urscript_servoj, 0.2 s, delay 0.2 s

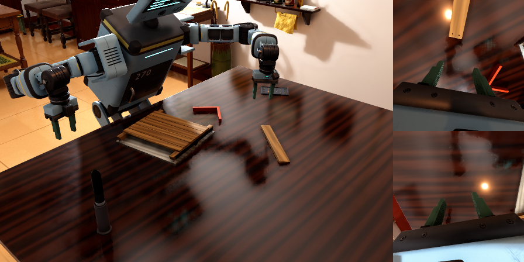R joints -39 70 89 116 92 -110 -3, 281 -572 198, 0 0 -100, -16 99 0, 58. L joints 122 43 -90 86 -85 91 0, 570 261 136, -5 -5 -100, -68 -73 7, 65. Torso joints 361. Base. Camera 1465 -1186 920, -58 64 -50, 74 67 0
servoj([-0.6751, 1.2174, 1.5530, 2.0299, 1.6029, -1.9186, -0.0505]) # right
rq_move(120) # right
servoj([2.1266, 0.7533, -1.5749, 1.5017, -1.4843, 1.5885, -0.0033]) # left
rq_move(105) # left
set_torso([0.361])
set_base([0.000, 0.000, 0.0000])

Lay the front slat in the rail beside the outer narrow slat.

servoj([2.0599, 0.5189, -1.5781, 1.1386, -1.5071, 1.5394, -0.1210]) # left
